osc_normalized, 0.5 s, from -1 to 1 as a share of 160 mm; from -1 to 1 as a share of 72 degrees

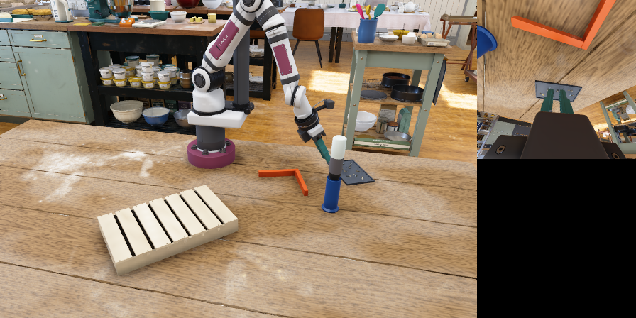R 56 396 839, -25 43 -87, -87 -50 0, 12. Camera 1113 360 1376, -86 -20 -47, -23 97 0

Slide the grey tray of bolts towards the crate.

[-0.057, 0.082, 0.019, -0.027, -0.042, 0.172, 0.70]
